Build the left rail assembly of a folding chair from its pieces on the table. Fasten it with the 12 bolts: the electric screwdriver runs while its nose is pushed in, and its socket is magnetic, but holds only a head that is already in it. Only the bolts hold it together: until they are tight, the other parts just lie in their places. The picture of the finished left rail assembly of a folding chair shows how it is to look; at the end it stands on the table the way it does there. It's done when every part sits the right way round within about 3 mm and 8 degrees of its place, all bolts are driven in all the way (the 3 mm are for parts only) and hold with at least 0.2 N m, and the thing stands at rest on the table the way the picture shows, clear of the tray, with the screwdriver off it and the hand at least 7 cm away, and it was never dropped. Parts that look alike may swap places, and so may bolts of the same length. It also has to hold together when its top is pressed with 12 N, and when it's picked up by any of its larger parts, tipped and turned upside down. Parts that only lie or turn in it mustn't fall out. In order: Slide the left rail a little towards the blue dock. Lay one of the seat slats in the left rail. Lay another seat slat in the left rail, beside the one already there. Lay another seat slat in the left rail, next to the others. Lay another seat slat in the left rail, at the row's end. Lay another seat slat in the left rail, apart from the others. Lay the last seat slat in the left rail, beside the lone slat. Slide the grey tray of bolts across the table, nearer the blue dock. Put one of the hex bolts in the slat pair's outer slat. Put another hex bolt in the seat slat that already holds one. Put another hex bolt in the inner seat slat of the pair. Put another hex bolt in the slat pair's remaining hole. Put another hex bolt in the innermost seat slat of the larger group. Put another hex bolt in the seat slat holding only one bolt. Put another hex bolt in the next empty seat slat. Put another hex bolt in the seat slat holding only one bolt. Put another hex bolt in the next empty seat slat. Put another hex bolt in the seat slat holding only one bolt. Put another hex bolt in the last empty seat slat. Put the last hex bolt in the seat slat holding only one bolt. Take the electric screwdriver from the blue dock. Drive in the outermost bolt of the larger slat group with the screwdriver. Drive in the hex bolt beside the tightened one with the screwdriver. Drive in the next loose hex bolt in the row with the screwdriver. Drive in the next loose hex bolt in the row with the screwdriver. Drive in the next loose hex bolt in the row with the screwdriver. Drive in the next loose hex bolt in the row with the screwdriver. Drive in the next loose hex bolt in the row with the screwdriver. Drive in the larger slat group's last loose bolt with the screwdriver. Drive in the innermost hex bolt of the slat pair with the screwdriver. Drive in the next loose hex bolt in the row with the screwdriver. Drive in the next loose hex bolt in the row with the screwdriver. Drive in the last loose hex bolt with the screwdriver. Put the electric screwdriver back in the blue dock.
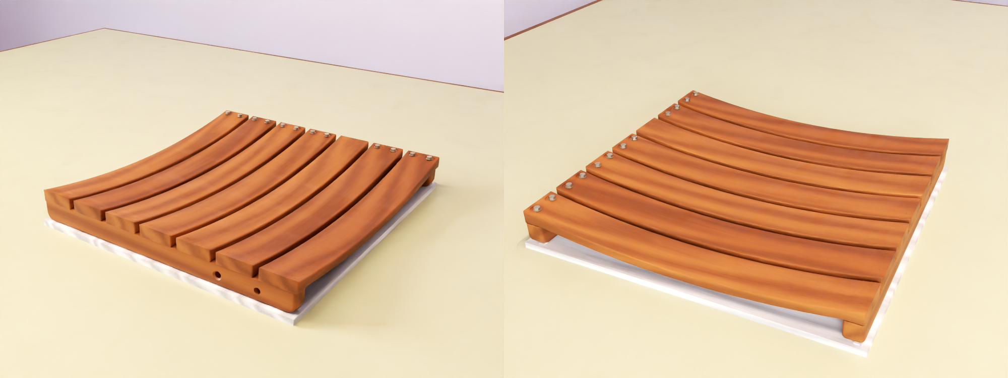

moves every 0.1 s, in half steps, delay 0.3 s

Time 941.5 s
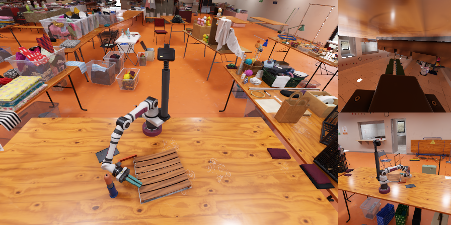C538 R469726365589512456544498590006

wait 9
R501500498498500499500
R499500496496500501500
hold
R498500499
R498500499
R496500499
hold
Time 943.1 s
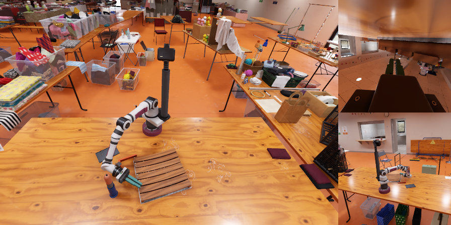C538 R469726364589511456544500590006

hold
R498502499
R500504500
R500506500
R500506500
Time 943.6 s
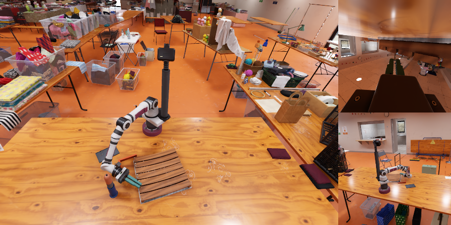C538 R468726364589511456544500590006

R500506500
R502504501
R502504501
hold
hold
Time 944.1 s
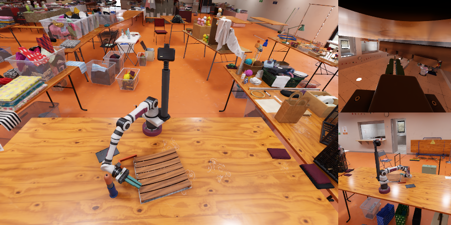C538 R468727364589511456544500590006

hold
hold
hold
hold
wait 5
R500500500501500498500
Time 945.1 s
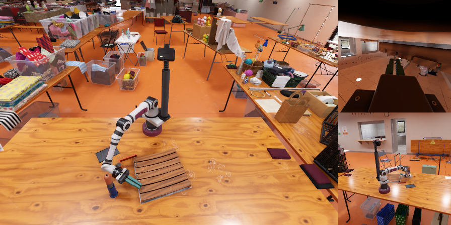C538 R468727364589511456544500590006

R500500500501500496500
R501502498504500495500
hold
R502502501501500498514
R502500501500500500510
hold
R500500500
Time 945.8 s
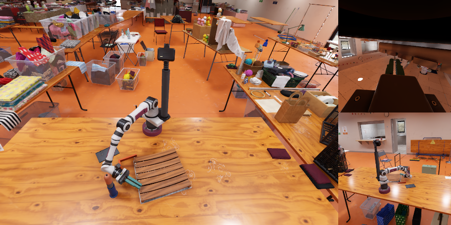C538 R468728364589510456544497590006

hold
R498498501
R493494504
R488488507
R482482511499500504500
